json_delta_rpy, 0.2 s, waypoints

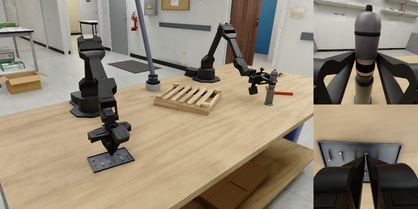R 514 -608 16, -2 1 -100, 8 100 1, 2. L 625 341 133, 98 -21 -2, -21 -98 0, 35. Camera 1199 -961 512, -71 59 -37, 64 77 0

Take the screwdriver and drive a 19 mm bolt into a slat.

{"right": {"position": {"x": 1.3, "y": 4.9, "z": 16.5}, "rotation": {"roll": 0.9, "pitch": -0.8, "yaw": -0.6}, "grip": 0.01}, "left": {"position": {"x": 0.2, "y": -0.9, "z": 23.4}, "rotation": {"roll": 0.0, "pitch": -0.5, "yaw": -0.2}, "grip": 0.38}}
